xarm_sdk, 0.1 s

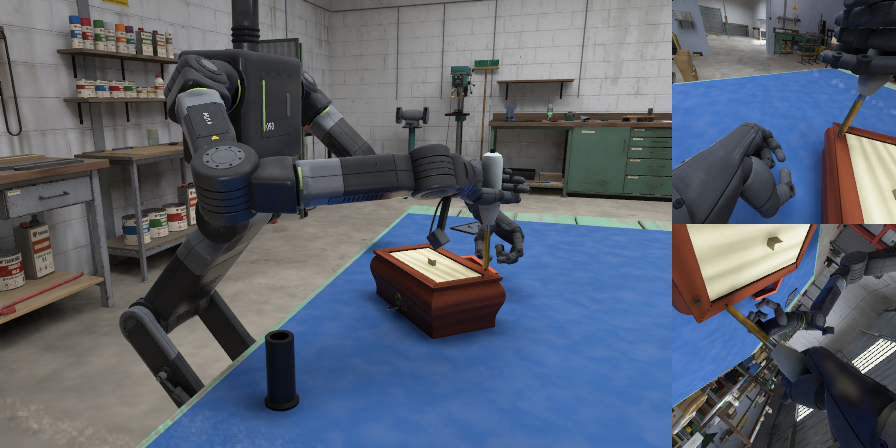R 622 -137 237, 90 42 -11, -43 88 -21, 0, tips 18 67 115, 21 80 126, 4 42 121, -12 59 120, -28 89 109. L 577 -42 75, -17 -64 -75, -97 26 0, 2, tips 17 -34 106, 18 -59 107, 6 -44 74, -10 -40 66, -22 -39 59. Base. Camera 630 -1067 401, -35 91 -24, 93 36 -1
right.set_servo_cartesian([621.8, -137.2, 237.0, -118.5, 76.4, -92.9])
right.set_gripper_position(0)
right.move_thumb(18.1, 66.9, 114.9)
right.move_index(21.0, 79.6, 126.0)
right.move_middle(4.4, 42.2, 121.4)
right.move_ring(-12.4, 59.4, 120.1)
right.move_little(-27.9, 88.6, 109.2)
left.set_servo_cartesian([577.2, -41.6, 75.4, -180.0, -41.6, -105.1])
left.set_gripper_position(18)
left.move_thumb(17.3, -34.4, 106.0)
left.move_index(18.3, -58.9, 107.4)
left.move_middle(6.5, -44.0, 73.7)
left.move_ring(-10.2, -40.1, 65.9)
left.move_little(-21.6, -39.4, 59.4)
base.move(0.0, 0.0, 0.0)

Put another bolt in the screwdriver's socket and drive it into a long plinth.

right.set_servo_cartesian([621.8, -137.5, 235.1, -119.3, 76.2, -93.6])
right.move_thumb(19.7, 87.5, 101.2)
right.move_index(20.9, 73.3, 126.1)
right.move_middle(5.7, 33.9, 117.0)
right.move_ring(-12.3, 59.8, 119.9)
right.move_little(-27.4, 87.4, 109.1)
left.set_servo_cartesian([577.2, -41.6, 75.5, -179.9, -41.6, -105.1])
left.move_thumb(17.4, -35.1, 106.0)
left.move_index(18.2, -58.6, 107.3)
left.move_middle(6.0, -44.2, 73.3)
left.move_ring(-10.3, -40.0, 65.9)
left.move_little(-21.3, -38.9, 59.1)
